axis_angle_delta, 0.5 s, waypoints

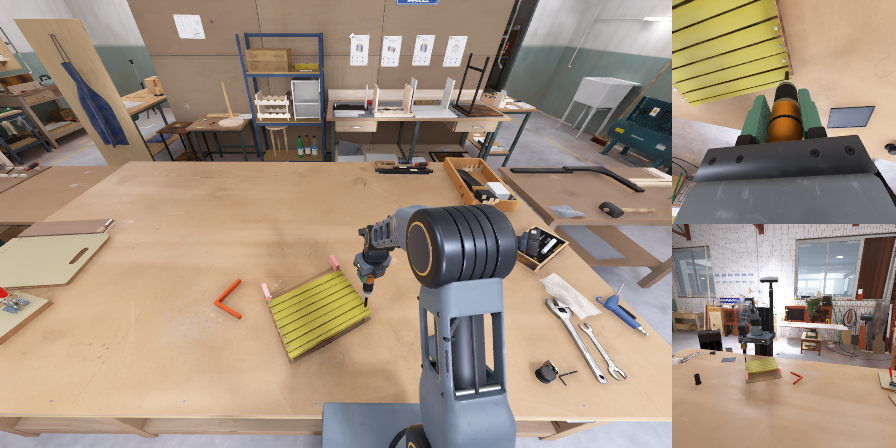R 517 70 996, 15 7 -99, 44 -90 0, 35. Base. Camera 25 167 1620, 76 1 -65, 1 -100 0

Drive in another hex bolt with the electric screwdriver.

position: -10.4 16.8 2.7; rotation: 0.00 0.00 1.00 27.2; gripper: 2.4
